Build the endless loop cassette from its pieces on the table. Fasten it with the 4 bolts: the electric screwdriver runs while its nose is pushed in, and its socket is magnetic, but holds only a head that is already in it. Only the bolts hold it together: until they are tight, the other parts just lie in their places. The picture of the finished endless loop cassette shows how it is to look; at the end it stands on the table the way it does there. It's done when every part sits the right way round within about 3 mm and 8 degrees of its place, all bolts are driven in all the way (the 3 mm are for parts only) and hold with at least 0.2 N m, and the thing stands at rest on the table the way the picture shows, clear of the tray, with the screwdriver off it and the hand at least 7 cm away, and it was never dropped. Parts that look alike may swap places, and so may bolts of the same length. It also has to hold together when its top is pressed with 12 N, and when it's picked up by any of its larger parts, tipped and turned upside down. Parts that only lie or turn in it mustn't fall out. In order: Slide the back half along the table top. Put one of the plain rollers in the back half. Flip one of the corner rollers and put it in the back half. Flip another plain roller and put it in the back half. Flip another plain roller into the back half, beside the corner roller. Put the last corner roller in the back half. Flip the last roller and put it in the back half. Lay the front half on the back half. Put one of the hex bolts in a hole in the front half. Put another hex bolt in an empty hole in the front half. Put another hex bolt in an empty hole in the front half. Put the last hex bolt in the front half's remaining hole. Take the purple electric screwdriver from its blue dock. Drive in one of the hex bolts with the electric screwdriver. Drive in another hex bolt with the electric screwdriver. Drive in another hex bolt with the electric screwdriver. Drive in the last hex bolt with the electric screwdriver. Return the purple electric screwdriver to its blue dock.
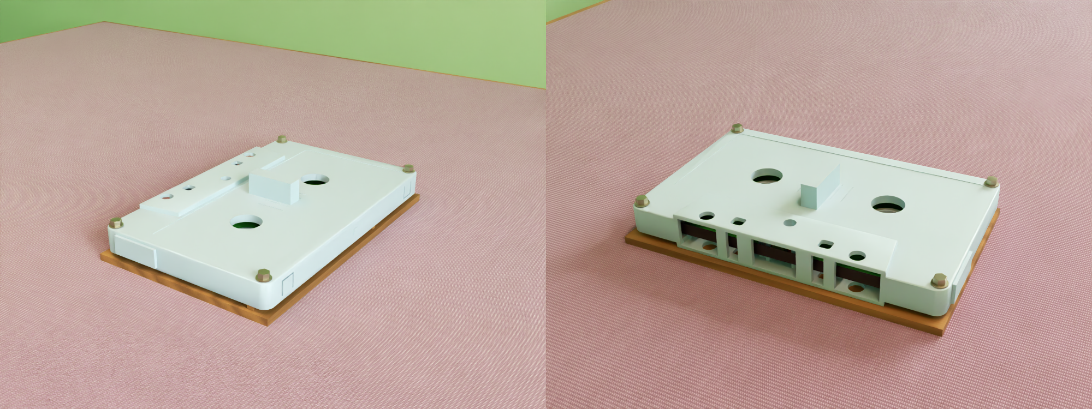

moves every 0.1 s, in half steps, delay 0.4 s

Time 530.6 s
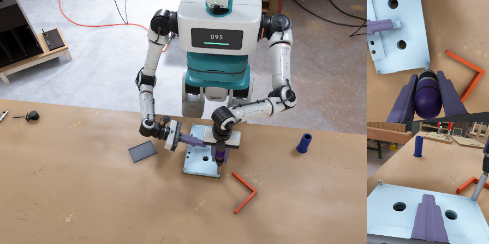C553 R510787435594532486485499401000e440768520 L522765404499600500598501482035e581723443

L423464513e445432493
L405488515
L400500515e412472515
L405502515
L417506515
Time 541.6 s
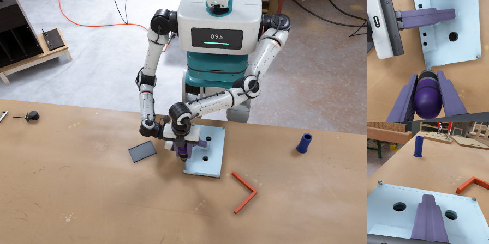C553 R510787435594532486485499401000e440767520 L486766410499600500598501482035e548713451

hold
hold
R498512499
R498514499
hold
hold
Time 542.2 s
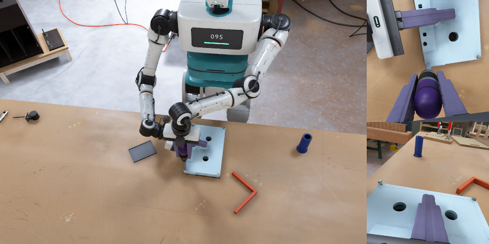C553 R510787435594532486485499401000e440767520 L486766410499600500598501482035e548713451

hold
hold
hold
hold
hold
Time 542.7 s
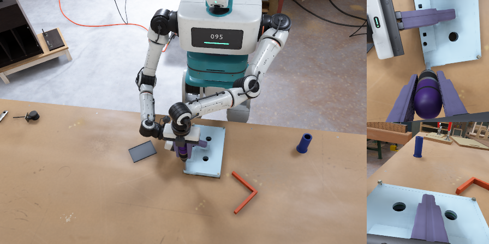C553 R510787434594532486485499401000e440767520 L486766410499600500598501482035e548713451

hold
hold
hold
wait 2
L501506498
L501486498e503486495
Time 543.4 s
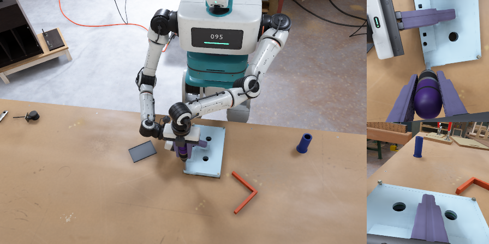C553 R510787434594532486485499401000e440767520 L486766410499600500598501482035e548713451

L502462501e508468488
L504434505e512450484
L505414515e517438480
Re499502502 L506412532e526438481
L509426553e536450480
L511452576e547462478
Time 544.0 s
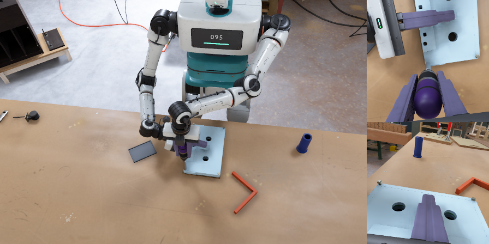C553 R510787434594532486485499401000e440767520 L486760410500600500598500482035e549707448

L517482592e551474480
Re499498502 L520492596e549468484
L518498597e540460490
L518500597e529464495
L518496597
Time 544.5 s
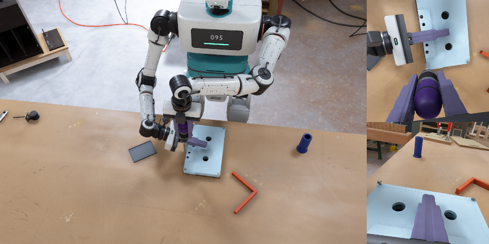C553 R510787434594532486485499401000e440767520 L489742424499600499598500482035e560695443

L517498599
L513510591e500502500
L510534577
L507554559
L504566543
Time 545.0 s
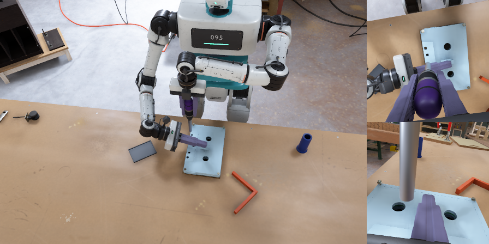C553 R510787434594532486485499401000e440768520 L494742450500600499598500482035e567689441

L503562525
L500546512
L499528502
L500512500
hold
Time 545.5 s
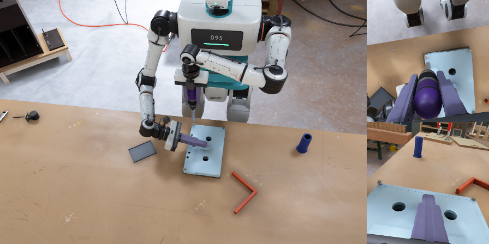C553 R510787434594532486485499401000e440768520 L497755467500600500598500482035e566696441

hold
hold
hold
hold
hold
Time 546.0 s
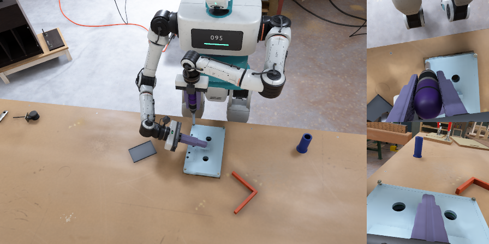C553 R510787434594532486485499401000e440768520 L497760468500600500598500482035e566698441

hold
hold
hold
hold
hold
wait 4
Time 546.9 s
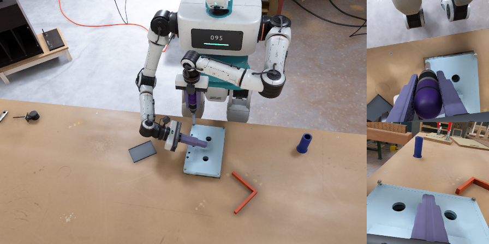C553 R510787434594532486485499401000e440768520 L497760468500600500598500482035e566698441

hold
hold
hold
hold
hold
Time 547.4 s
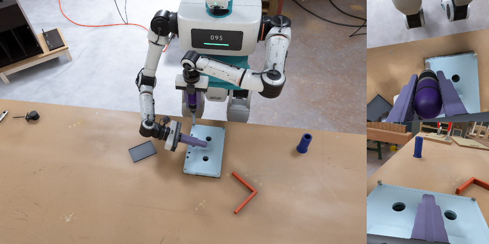C553 R510787434594532486485499401000e440768520 L497760468500600500598500482035e566698441

hold
hold
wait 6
L499506502
L498512503
L499514502
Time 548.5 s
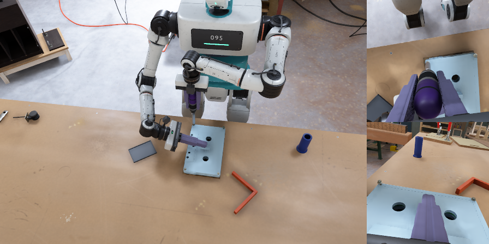C553 R510787434594532486485499401000e440768520 L497760468500600500598500482035e566698441

L498512499
L500514500
hold
L501510498
hold
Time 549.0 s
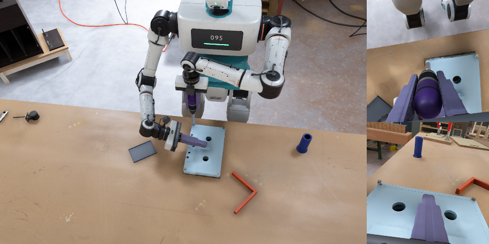C553 R510787434594532486485499401000e440768520 L496762469500600500598500482035e566699441

L499510497
L498510499
hold
L500508500
L500508500
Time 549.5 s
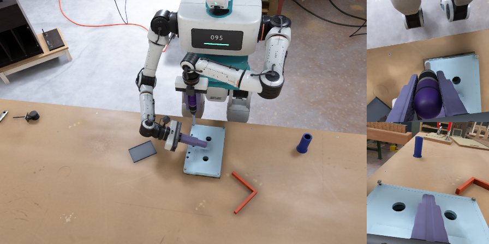C553 R510787434594532486485499401000e440768520 L497763468500600499598500482035e565699441

L500510500
hold
L500510500
hold
L500510500
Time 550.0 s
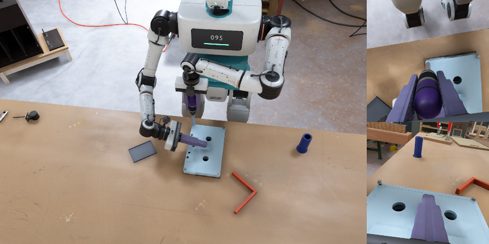C553 R510787434594532486485499401000e440768520 L496764468500600499598500482035e565700441

L502510501
L502510501
L500510500
L500512500
hold
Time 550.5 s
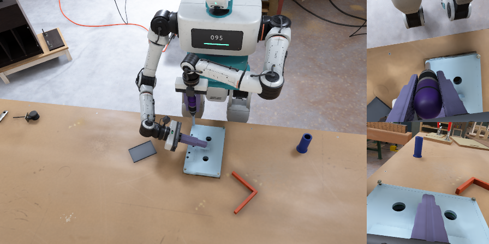C553 R510787434594532486485499401000e440768520 L496764468500600499598500482035e565700441

hold
hold
hold
L500512500
hold
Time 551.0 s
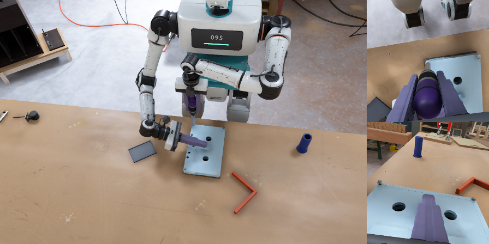C553 R510787434594532486485499401000e440768520 L496765468500600499598500482035e565700441

hold
hold
L502512501
hold
hold
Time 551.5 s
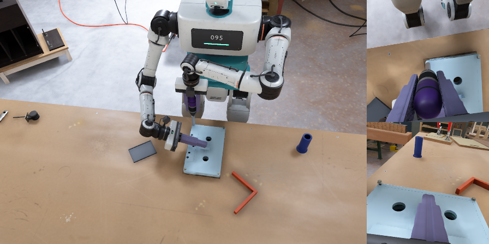C553 R510787434594532486485499401000e440768520 L496765468500600499598500482035e565700441

hold
L500512500
hold
hold
hold
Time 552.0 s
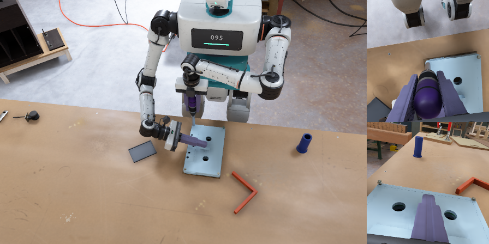C553 R510787434594532486485499401000e440768520 L496765468500600499598500482035e566701441

L502512501
hold
L500512500
hold
hold
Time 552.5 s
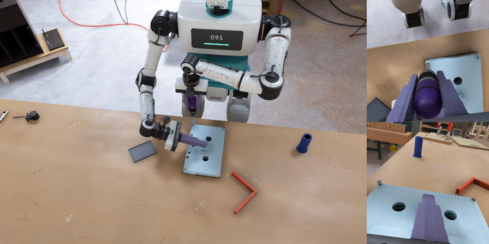C553 R510787434594532486485499401000e440768520 L496765468500600499598500482035e566701441

L502512501
hold
hold
hold
hold
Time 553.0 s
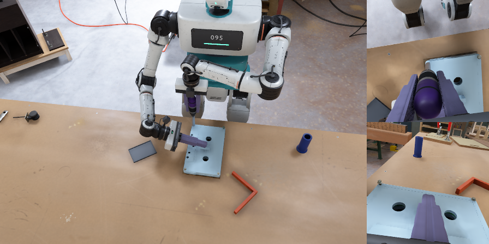C553 R510787434594532486485499401000e440768520 L496766468500600499598500482035e566701441

hold
hold
Le494632525
hold
hold
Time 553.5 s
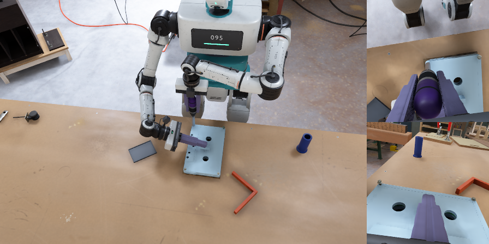C553 R510787434594532486485499401000e440768520 L496766468500600499598500482035e566701441

hold
hold
hold
hold
hold
